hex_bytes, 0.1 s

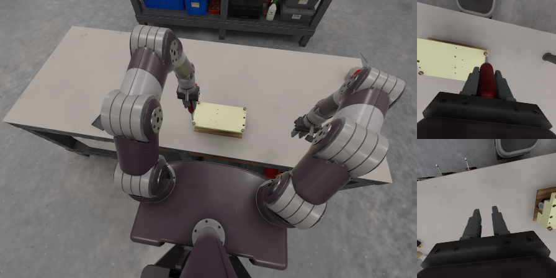R 441 774 359, -1 100 -1, -99 -1 16, 27. L -91 718 493, 0 100 -2, -99 0 16, 34. Base. Camera 988, 0 92 40, 100 0 0

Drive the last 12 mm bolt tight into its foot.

800800800800800800B7C8027FA7FE800800800BF5800800800
